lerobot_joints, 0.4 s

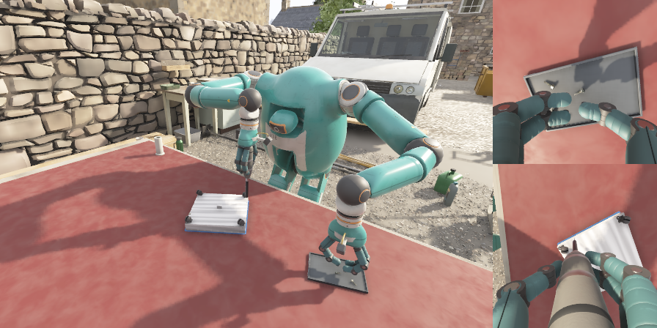R joints 99 32 -67 98 86 -96 78, 430 24 931, 2 -1 -100, 99 16 2, 24, tips 0 -21 145, 12 20 146, -12 20 146. L joints 54 66 -39 86 -111 88 -59, 505 404 785, 0 7 -100, 7 -99 -7, 8, tips 0 13 129, 12 -12 130, -12 -12 130. Torso joints 447. Base. Camera 1048 486 1312, -72 -55 -43, -61 79 2
{"right_j1.pos": 99.3, "right_j2.pos": 31.7, "right_j3.pos": -67.0, "right_j4.pos": 98.3, "right_j5.pos": 86.1, "right_j6.pos": -95.9, "right_j7.pos": 77.5, "right_grip.pos": 19, "right_thumb_x.pos": 0.0, "right_thumb_y.pos": -21.1, "right_thumb_z.pos": 145.1, "right_index_x.pos": 11.5, "right_index_y.pos": 20.5, "right_index_z.pos": 146.4, "right_middle_x.pos": -11.5, "right_middle_y.pos": 20.0, "right_middle_z.pos": 146.4, "left_j1.pos": 54.1, "left_j2.pos": 65.9, "left_j3.pos": -39.4, "left_j4.pos": 86.1, "left_j5.pos": -110.8, "left_j6.pos": 88.3, "left_j7.pos": -59.2, "left_grip.pos": 7, "left_thumb_x.pos": 0.0, "left_thumb_y.pos": 13.3, "left_thumb_z.pos": 129.4, "left_index_x.pos": 11.5, "left_index_y.pos": -11.9, "left_index_z.pos": 130.2, "left_middle_x.pos": -11.5, "left_middle_y.pos": -12.1, "left_middle_z.pos": 130.4, "t1.pos": 446.9, "forward.pos": 0.0, "left.pos": 0.0, "turn_left.pos": 0.0}

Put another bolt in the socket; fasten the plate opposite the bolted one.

{"right_j1.pos": 98.4, "right_j2.pos": 31.3, "right_j3.pos": -67.7, "right_j4.pos": 98.2, "right_j5.pos": 85.1, "right_j6.pos": -95.1, "right_j7.pos": 77.5, "right_grip.pos": 8, "right_thumb_x.pos": 0.0, "right_thumb_y.pos": 0.2, "right_thumb_z.pos": 135.6, "right_index_x.pos": 11.5, "right_index_y.pos": 2.0, "right_index_z.pos": 139.1, "right_middle_x.pos": -11.5, "right_middle_y.pos": 4.2, "right_middle_z.pos": 139.5, "left_j1.pos": 54.1, "left_j2.pos": 65.9, "left_j3.pos": -39.4, "left_j4.pos": 86.1, "left_j5.pos": -110.8, "left_j6.pos": 88.3, "left_j7.pos": -59.2, "left_grip.pos": 6, "left_thumb_x.pos": 0.0, "left_thumb_y.pos": 12.8, "left_thumb_z.pos": 129.4, "left_index_x.pos": 11.5, "left_index_y.pos": -11.5, "left_index_z.pos": 130.1, "left_middle_x.pos": -11.5, "left_middle_y.pos": -11.7, "left_middle_z.pos": 130.3, "t1.pos": 447.0, "forward.pos": 0.0, "left.pos": 0.0, "turn_left.pos": 0.0}
